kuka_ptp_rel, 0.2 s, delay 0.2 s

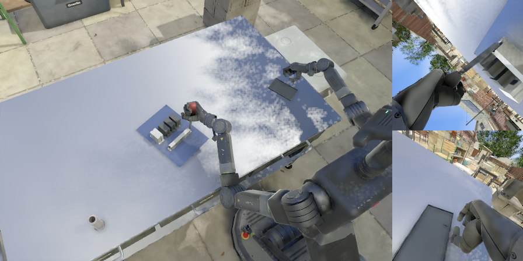R joints 49 35 -15 52 68 -60 -28, 646 -382 38, 8 27 -96, 96 23 14, 5, tips 18 32 107, 18 62 108, 7 43 74, -10 40 66, -21 39 59. L joints 35 16 -22 89 -34 -55 -42, 661 322 163, 49 87 -5, -85 49 19, 0, tips 35 -63 103, 20 -36 69, 5 -35 69, -9 -31 65, -22 -30 62. Torso joints 257. Base. Camera 28 654 1244, 41 -28 -87, -50 -86 4

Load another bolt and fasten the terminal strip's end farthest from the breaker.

R: PTP_REL {A1 -0.03, A2 0.02, A3 0.01, A4 0.05, A5 0.00, A6 0.00, A7 0.02}
R: GRIP(5.0)
L: PTP_REL {A1 0.19, A2 0.11, A3 0.06, A4 0.14, A5 0.33, A6 -0.15, A7 -0.30}
